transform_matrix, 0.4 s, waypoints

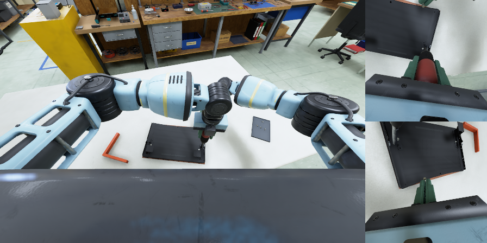R 514 -79 842, -31 55 -77, 11 83 55, 2. L 387 -96 911, -2 0 -100, -11 -99 0, 36. Base. Head 0 56. Camera 151 0 1364, 56 0 -83, 0 -100 0
right matrix: -0.943 0.112 -0.314 0.514 -0.087 0.828 0.554 -0.079 0.322 0.550 -0.771 0.842; gripper: 0.002
left matrix: 0.994 -0.110 -0.017 0.387 -0.110 -0.994 0.001 -0.096 -0.017 0.001 -1.000 0.911; gripper: 0.036
base: 0.000 0.000 0.000
head: -0.001 0.978

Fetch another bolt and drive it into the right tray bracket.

right matrix: -0.779 0.511 -0.363 0.506 0.197 0.749 0.633 -0.029 0.595 0.422 -0.684 0.844; gripper: 0.000
left matrix: 0.994 -0.111 -0.019 0.386 -0.111 -0.994 -0.003 -0.096 -0.019 0.005 -1.000 0.908; gripper: 0.000
